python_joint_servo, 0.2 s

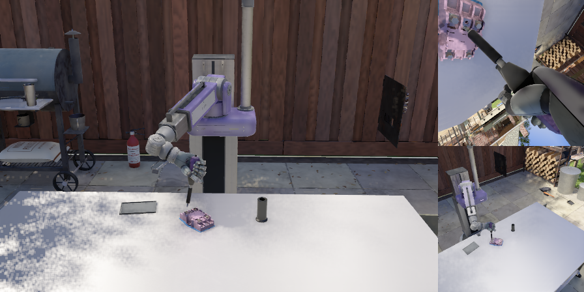R joints 21 79 88 64 -92 146, 655 -7 189, 74 66 -14, -62 58 -52, 0, tips 37 65 102, 19 31 76, 5 29 74, -8 25 70, -21 27 70. Torso joints 655. Base. Camera 2155 97 877, -94 -3 -35, -3 100 0
arm.servo_j([0.363, 1.381, 0.088, 1.116, -1.603, 2.541])
arm.gripper.move(0.000)
arm.move_thumb(0.037, 0.065, 0.102)
arm.move_index(0.019, 0.031, 0.076)
arm.move_middle(0.005, 0.029, 0.074)
arm.move_ring(-0.008, 0.025, 0.070)
arm.move_little(-0.021, 0.027, 0.070)
torso.move(0.655)
base.move(0.000, 0.000, 0.000)

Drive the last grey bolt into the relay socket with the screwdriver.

arm.servo_j([0.356, 1.359, 0.090, 1.136, -1.587, 2.562])
arm.move_thumb(0.034, 0.071, 0.098)
arm.move_index(0.020, 0.031, 0.057)
arm.move_middle(0.005, 0.028, 0.070)
arm.move_ring(-0.008, 0.028, 0.051)
arm.move_little(-0.017, 0.027, 0.050)
